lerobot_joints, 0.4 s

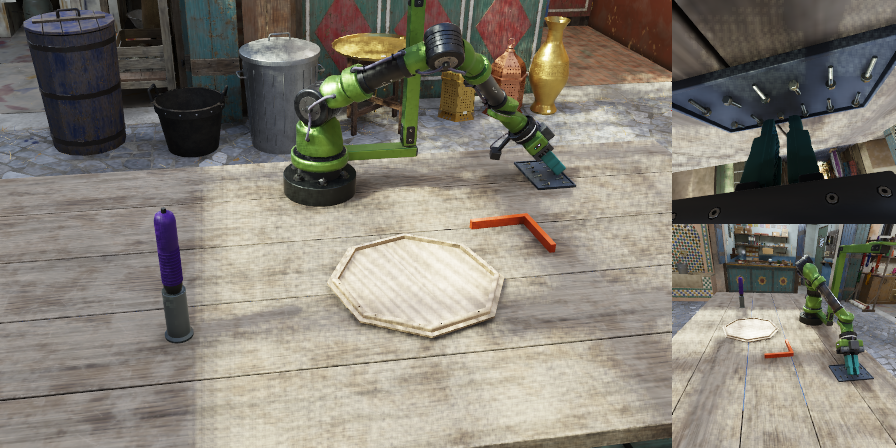R joints -53 57 50 103 -134 38 88, 11 581 787, 4 70 -71, -100 6 0, 13. Camera 1481 -205 1527, -86 14 -50, 16 99 1
{"j1.pos": -52.8, "j2.pos": 56.7, "j3.pos": 50.4, "j4.pos": 103.4, "j5.pos": -134.0, "j6.pos": 37.9, "j7.pos": 88.2, "grip.pos": 13}

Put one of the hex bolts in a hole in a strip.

{"j1.pos": -52.7, "j2.pos": 57.5, "j3.pos": 50.3, "j4.pos": 103.2, "j5.pos": -135.1, "j6.pos": 37.7, "j7.pos": 88.4, "grip.pos": 13}
